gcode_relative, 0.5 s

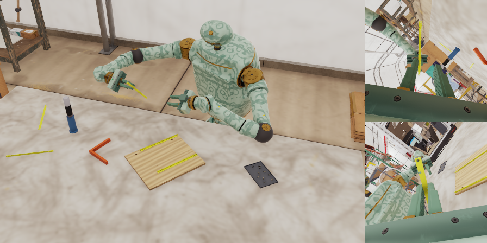R 578 -189 249, -26 97 -2, 75 19 -64, 8. L 483 16 221, 25 -93 -27, 80 35 -48, 30. Base. Camera 1439 1148 1240, -53 -58 -61, -74 67 0

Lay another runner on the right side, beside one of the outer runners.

T1 G91 G1 X-2.5 Y57.1 Z21.9 A15.1 B-4.2 C-1.5 S5.6
T2 G91 G1 X3.9 Y-14.5 Z-4.0
